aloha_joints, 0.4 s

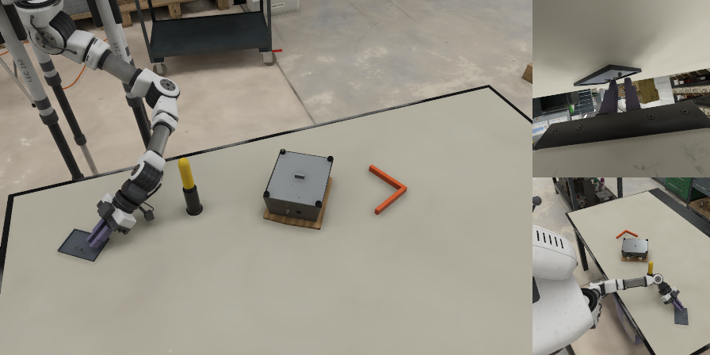R joints -68 56 87 89 75 59 64, 799 -1 29, 29 -79 -55, 94 35 0, 13. Torso joints 636. Base. Camera 1597 269 954, -67 18 -72, 30 95 -4
[-1.192, 0.985, 1.524, 1.555, 1.306, 1.027, 1.114, 0.12, 0.636, 0.000, 0.000, 0.000]

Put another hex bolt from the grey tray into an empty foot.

[-1.199, 0.975, 1.534, 1.553, 1.318, 1.011, 1.111, 0.12, 0.636, 0.000, 0.000, 0.000]
